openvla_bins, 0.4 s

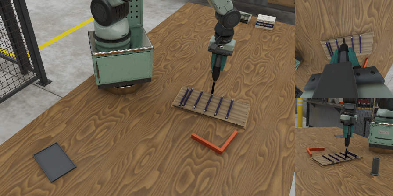R 296 -135 1147, 0 75 66, 91 27 -31, 30. Camera 809, 1 -76 -65

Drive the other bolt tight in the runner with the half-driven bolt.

128 126 126 128 128 128 0
